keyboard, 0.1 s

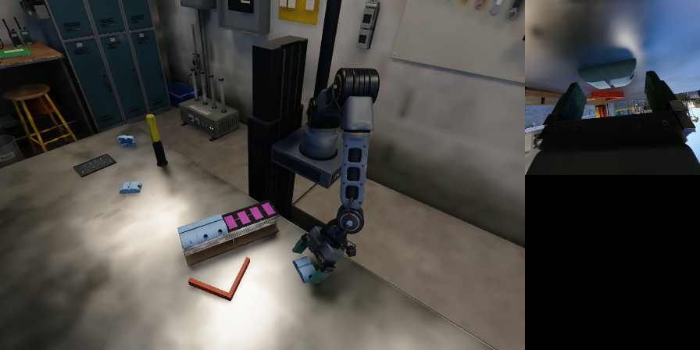R 141 681 451, -54 82 -21, 35 0 -94, 94. Base. Camera 1476, 1 62 79, 100 -2 0

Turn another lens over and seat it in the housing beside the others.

> f3
